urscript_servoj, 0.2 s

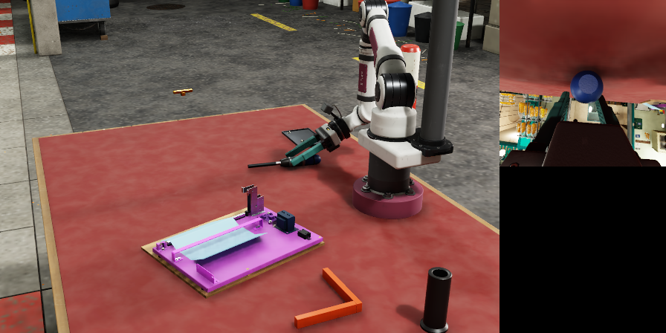R joints 108 58 124 60 73 -22, 121 -307 787, 87 -11 -47, 12 99 -1, 42. Camera 795 1218 1456, -31 -87 -38, -94 34 -2
servoj([1.8813, 1.0133, 2.1571, 1.0477, 1.2656, -0.3852])
rq_move(120)

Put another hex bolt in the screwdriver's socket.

servoj([1.8779, 0.9524, 2.1877, 1.0328, 1.2721, -0.3535])
rq_move(133)
